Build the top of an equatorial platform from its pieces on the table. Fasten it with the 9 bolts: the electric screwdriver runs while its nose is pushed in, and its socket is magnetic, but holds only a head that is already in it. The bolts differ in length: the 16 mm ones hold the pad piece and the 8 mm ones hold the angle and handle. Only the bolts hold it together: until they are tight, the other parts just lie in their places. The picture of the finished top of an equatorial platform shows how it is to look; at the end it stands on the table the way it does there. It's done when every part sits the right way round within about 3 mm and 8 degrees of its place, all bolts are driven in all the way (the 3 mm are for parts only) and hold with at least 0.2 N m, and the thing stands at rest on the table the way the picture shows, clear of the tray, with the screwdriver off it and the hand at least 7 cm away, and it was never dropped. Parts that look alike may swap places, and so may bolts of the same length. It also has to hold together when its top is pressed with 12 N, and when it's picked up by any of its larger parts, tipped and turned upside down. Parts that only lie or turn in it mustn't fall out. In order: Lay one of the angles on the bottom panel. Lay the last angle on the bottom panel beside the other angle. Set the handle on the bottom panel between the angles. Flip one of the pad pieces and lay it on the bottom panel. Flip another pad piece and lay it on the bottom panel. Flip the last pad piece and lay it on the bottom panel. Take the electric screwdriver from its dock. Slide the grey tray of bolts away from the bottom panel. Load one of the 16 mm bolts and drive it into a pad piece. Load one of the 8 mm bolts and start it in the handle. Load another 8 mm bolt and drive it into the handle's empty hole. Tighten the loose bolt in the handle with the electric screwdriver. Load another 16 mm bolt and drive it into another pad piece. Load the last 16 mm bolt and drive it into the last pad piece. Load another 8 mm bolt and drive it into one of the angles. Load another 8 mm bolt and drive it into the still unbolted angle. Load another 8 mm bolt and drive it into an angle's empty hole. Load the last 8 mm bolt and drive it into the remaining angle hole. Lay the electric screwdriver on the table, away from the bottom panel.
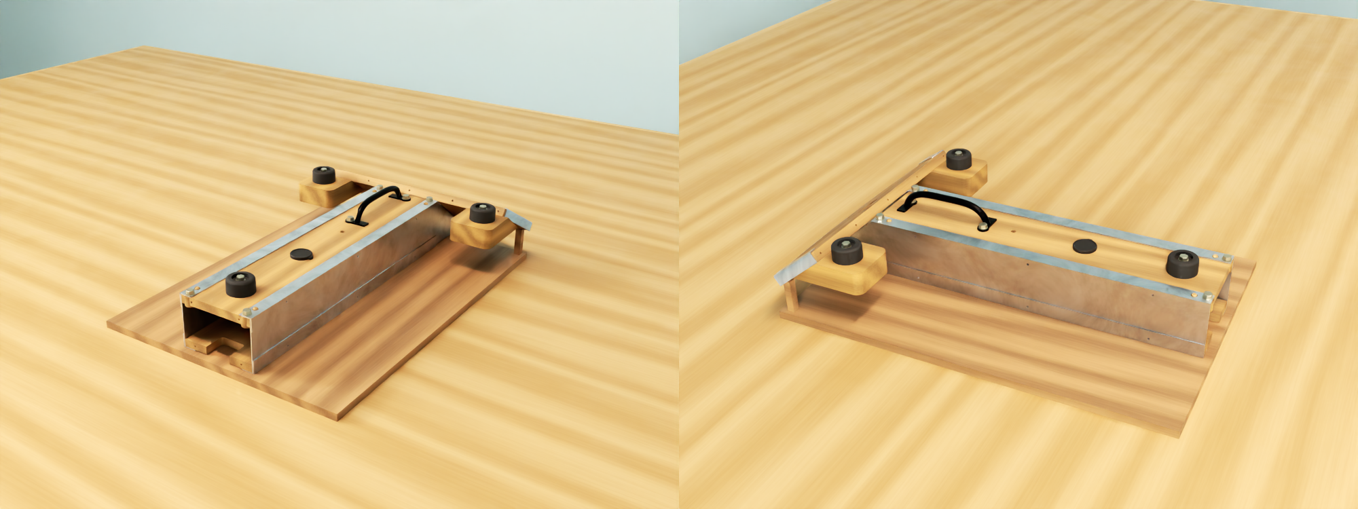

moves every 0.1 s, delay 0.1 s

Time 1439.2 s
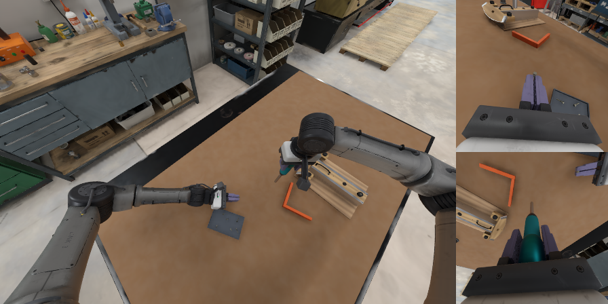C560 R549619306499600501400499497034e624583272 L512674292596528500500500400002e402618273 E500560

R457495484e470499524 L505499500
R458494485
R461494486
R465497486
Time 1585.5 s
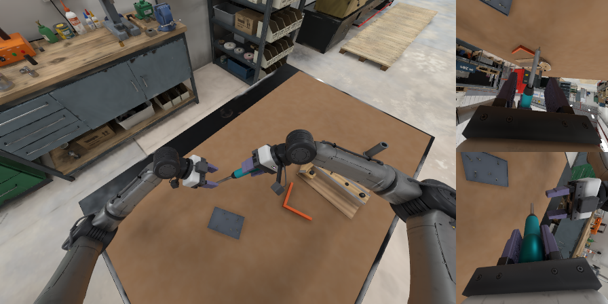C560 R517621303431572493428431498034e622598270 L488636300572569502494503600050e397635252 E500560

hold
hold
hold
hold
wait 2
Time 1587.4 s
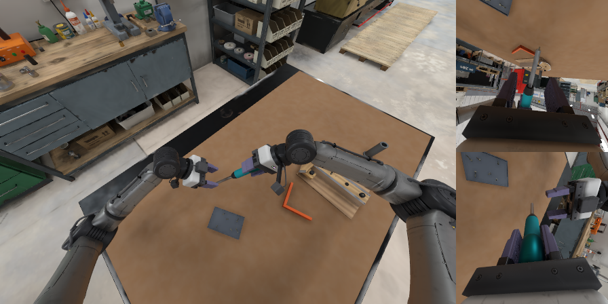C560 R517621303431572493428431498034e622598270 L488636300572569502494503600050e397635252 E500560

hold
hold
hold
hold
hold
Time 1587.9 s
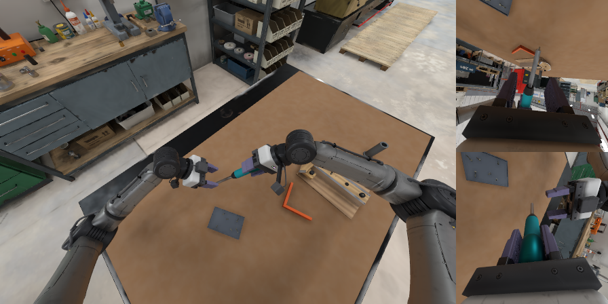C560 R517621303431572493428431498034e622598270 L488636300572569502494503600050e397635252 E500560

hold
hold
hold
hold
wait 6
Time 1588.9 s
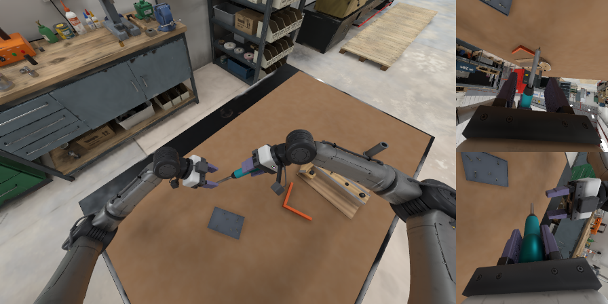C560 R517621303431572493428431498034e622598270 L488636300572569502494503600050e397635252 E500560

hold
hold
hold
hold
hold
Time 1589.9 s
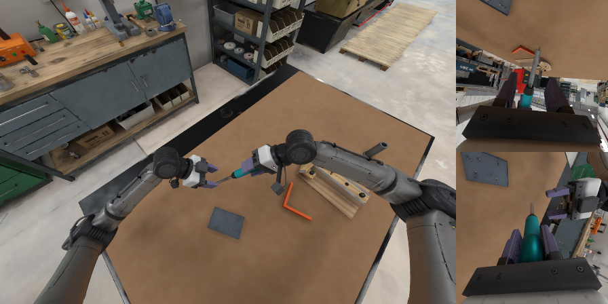C560 R517621303431572493428431498034e622598270 L488636300572569502494503600050e397635252 E500560

hold
hold
hold
hold
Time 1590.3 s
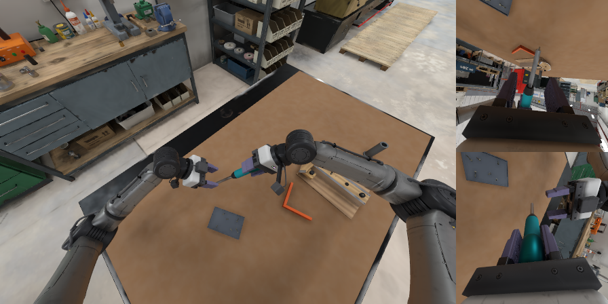C560 R517621303431572493428431498034e622598270 L488636300572569502494503600050e397635252 E500560

hold
hold
hold
hold
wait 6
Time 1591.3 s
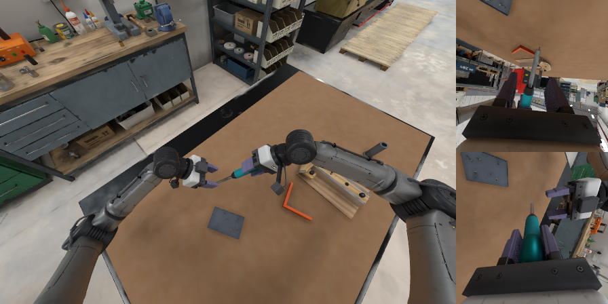C560 R517621303431572493428431498034e622598270 L488636300572569502494503600050e397635252 E500560

hold
hold
hold
hold
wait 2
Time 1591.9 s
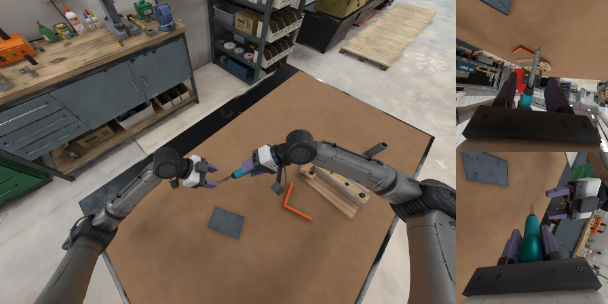C560 R517621303431572493428431498034e622598270 L488636300572569502494503600050e397635252 E500560

hold
hold
hold
hold
hold
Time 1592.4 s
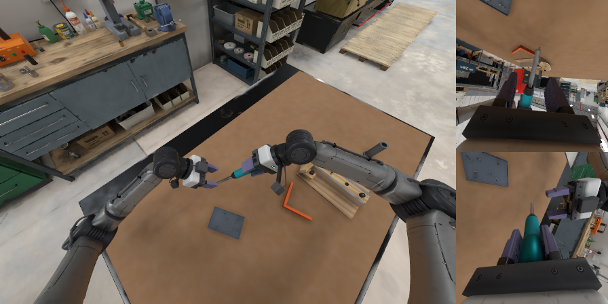C560 R517621303431572493428431498034e622598270 L488636300572569502494503600050e397635252 E500560

hold
hold
hold
hold
hold
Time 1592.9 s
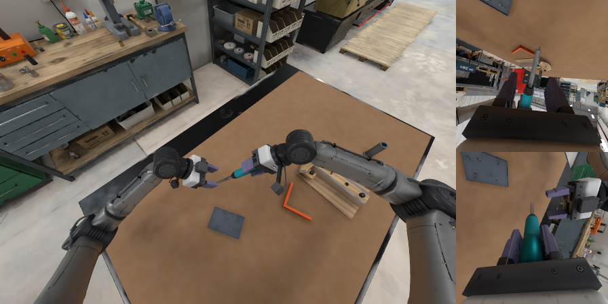C560 R517621303431572493428431498034e622598270 L488636300572569502494503600050e397635252 E500560

hold
hold
hold
hold
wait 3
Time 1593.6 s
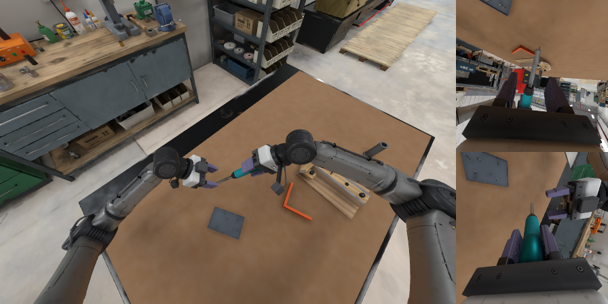C560 R517621303431572493428431498034e622598270 L488636300572569502494503600050e397635252 E500560

hold
hold
hold
hold
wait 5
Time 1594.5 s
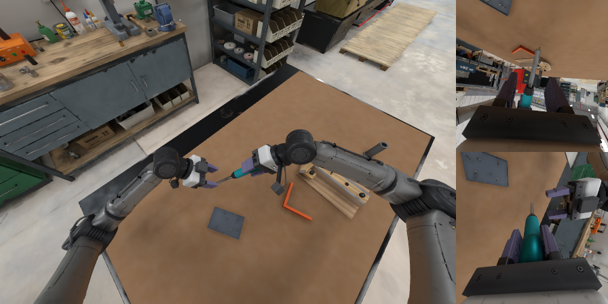C560 R517621303431572493428431498034e622598270 L488636300572569502494503600050e397635252 E500560

hold
hold
hold
hold
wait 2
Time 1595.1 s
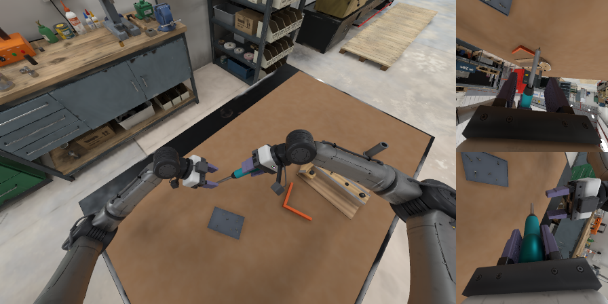C560 R517621303431572493428431498034e622598270 L488636300572569502494503600050e397635252 E500560

hold
hold
hold
hold
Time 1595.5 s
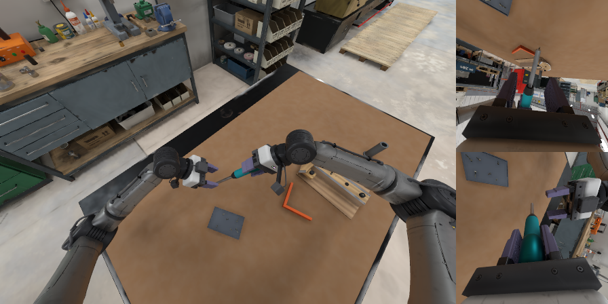C560 R517621303431572493428431498034e622598270 L488636300572569502494503600050e397636252 E500560

hold
hold
hold
hold
hold
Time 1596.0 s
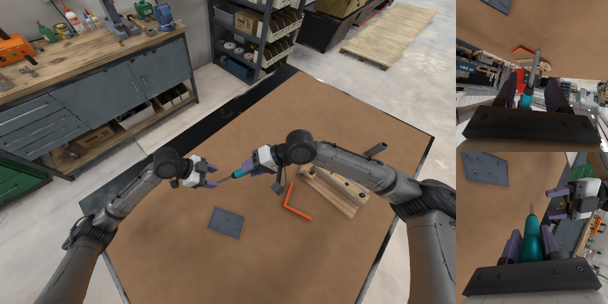C560 R517621303431572493428431498034e622598270 L488636300572569502494503600050e397635252 E500560

hold
hold
hold
hold
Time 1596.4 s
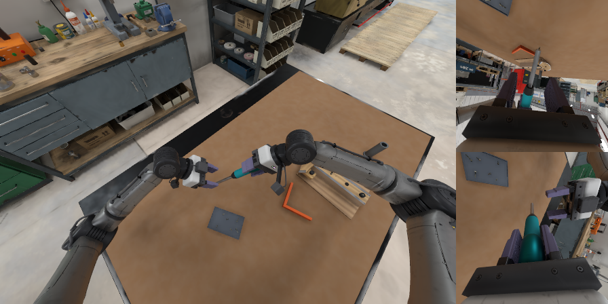C560 R517621303431572493428431498034e622598270 L488636300572569502494503600050e397635252 E500560

hold
hold
hold
hold
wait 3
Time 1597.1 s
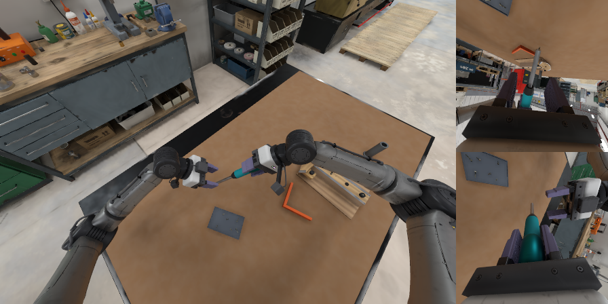C560 R517621303431572493428431498034e622598270 L488636300572569502494503600050e397635252 E500560

hold
hold
hold
hold
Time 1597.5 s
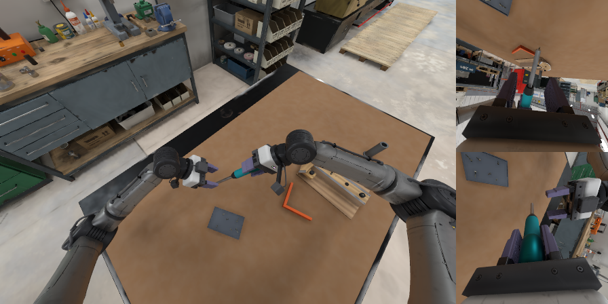C560 R517621303431572493428431498034e622598270 L488636300572569502494503600050e397635252 E500560

hold
hold
hold
hold
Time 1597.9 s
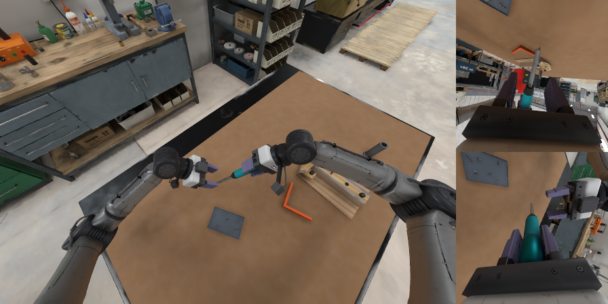C560 R517621303431572493428431498034e622598270 L488636300572569502494503600050e397635252 E500560

hold
hold
hold
hold
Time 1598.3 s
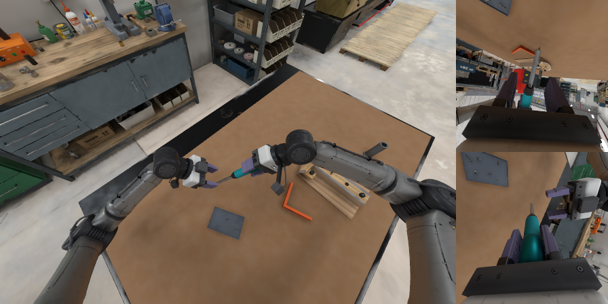C560 R517621303431572493428431498034e622598270 L488636300572569502494503600050e397635252 E500560

hold
hold
hold
hold
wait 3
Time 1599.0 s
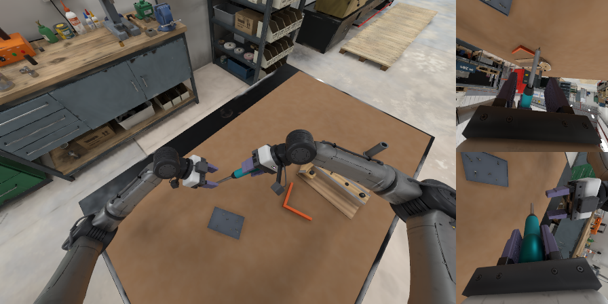C560 R517621303431572493428431498034e622598270 L488636300572569502494503600050e397635252 E500560

hold
hold
hold
hold
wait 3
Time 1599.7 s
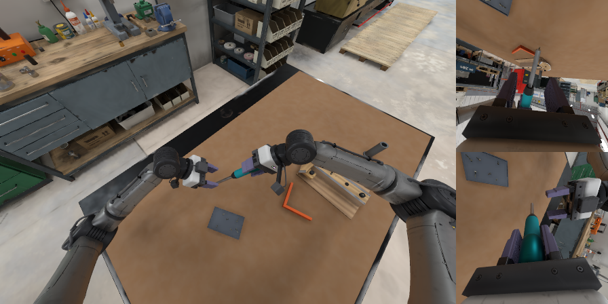C560 R517621303431572493428431498034e622598270 L488636300572569502494503600050e397636252 E500560

hold
hold
hold
hold
hold
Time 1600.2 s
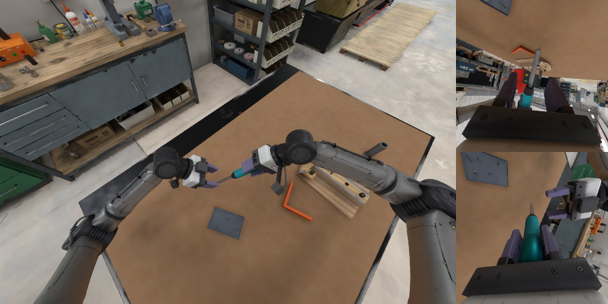C560 R517621303431572493428431498034e622598270 L488636300572569502494503600050e397635252 E500560

hold
hold
hold
hold
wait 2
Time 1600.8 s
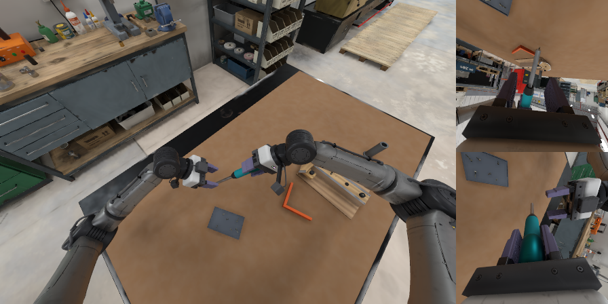C560 R517621303431572493428431498034e622598270 L488636300572569502494503600050e397635252 E500560

hold
hold
hold
hold
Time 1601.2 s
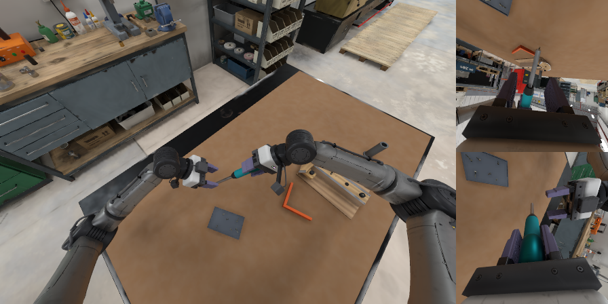C560 R517621303431572493428431498034e622598270 L488636300572569502494503600050e397636252 E500560

hold
hold
hold
hold
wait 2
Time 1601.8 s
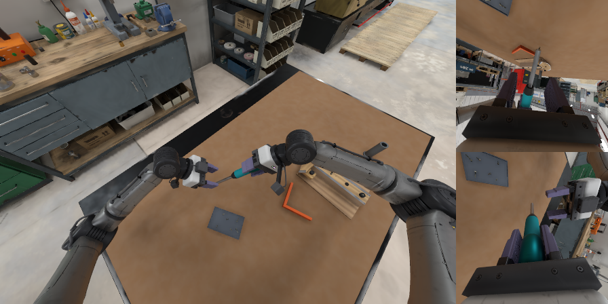C560 R517621303431572493428431498034e622598270 L488636300572569502494503600050e397635252 E500560

hold
hold
hold
hold
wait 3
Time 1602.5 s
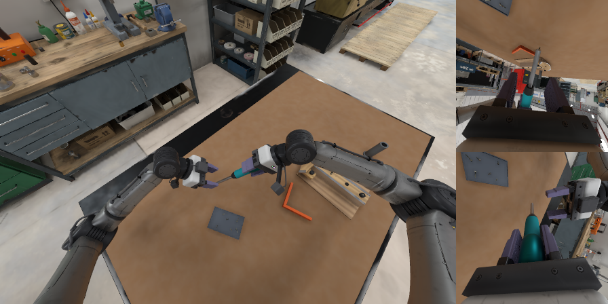C560 R517621303431572493428431498034e622598270 L488636300572569502494503600050e397635252 E500560

hold
hold
hold
hold
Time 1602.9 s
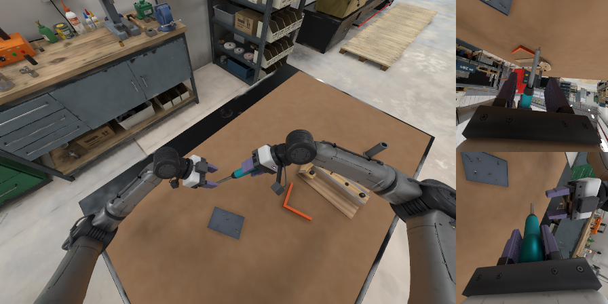C560 R517621303431572493428431498034e622598270 L488636300572569502494503600050e397635252 E500560

hold
hold
hold
hold
hold
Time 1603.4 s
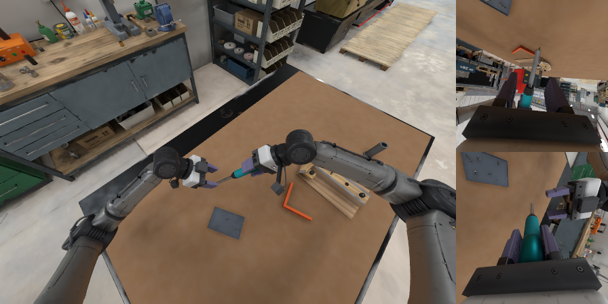C560 R517621303431572493428431498034e622598270 L488636300572569502494503600050e397635252 E500560

hold
hold
hold
hold
hold
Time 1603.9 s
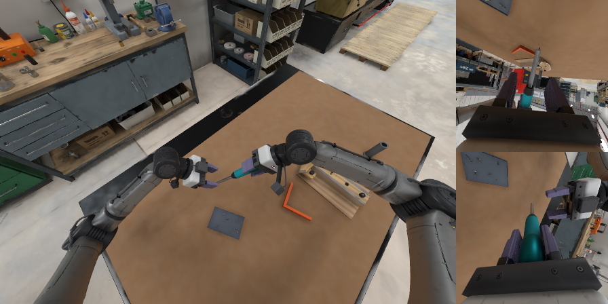C560 R517621303431572493428431498034e622598270 L488636300572569502494503600050e397635252 E500560

hold
hold
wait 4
R500499500500500500500
R500499499500500498500
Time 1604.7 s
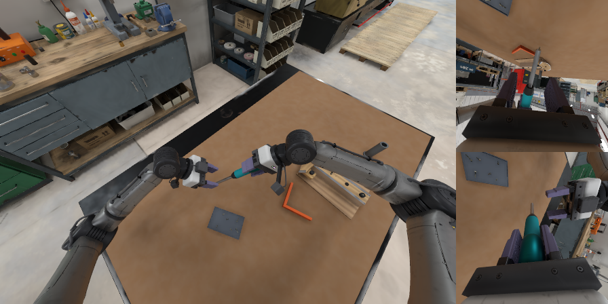C560 R517621303431572493428431498034e622598270 L488636300572569502494503600050e397635252 E500560

R500499497500500494500
R500497494501500489500
R499494490502500483500
R498493487502501478500
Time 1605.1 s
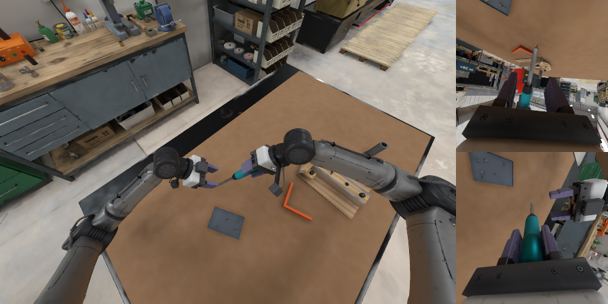C560 R517621302438578493422438497035e620595273 L488636300572569502494503600050e397635253 E500560

R498493486502501474500e473471528
R498494486501501472500 L500500500498498499500
R500495488502501473500 L501501500497497499460
R500500490502500478500 L502504499494495498460
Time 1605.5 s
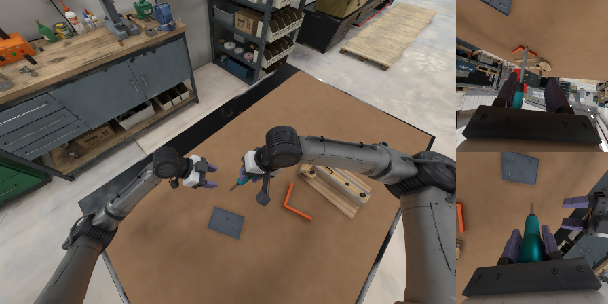C560 R516618296472596497404472497034e609583284 L488635300573569502493505600050e397636253 E500560

R500506492501500484500 L503507499490491497460
R499511494500500490500 L505509498485487496460
R500512497500500495500 L507511497481484495468
R500510499 L508513497478482495500
